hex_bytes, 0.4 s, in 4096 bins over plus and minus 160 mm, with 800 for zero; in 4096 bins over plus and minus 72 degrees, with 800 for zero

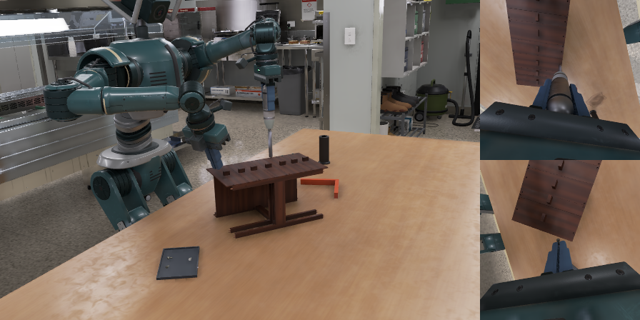R -81 379 1213, 21 92 35, 81 4 -59, 2. L 71 275 1437, 1 100 -1, -27 1 96, 34. Base. Camera 595, -2 29 96, 100 5 0

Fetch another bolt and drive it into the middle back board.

C4684D9DB81B93F7C3FFF8007FE80D800800800FFF800800800
